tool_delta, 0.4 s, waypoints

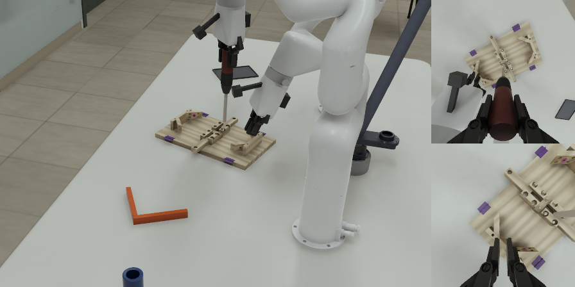R 138 803 1456, -36 93 -8, -22 0 98, 11. L 59 629 1534, 0 100 1, -50 -1 87, 34. Camera 896, 2 51 86, 100 -4 0

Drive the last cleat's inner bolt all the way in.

R500500500 L503499513500500500466
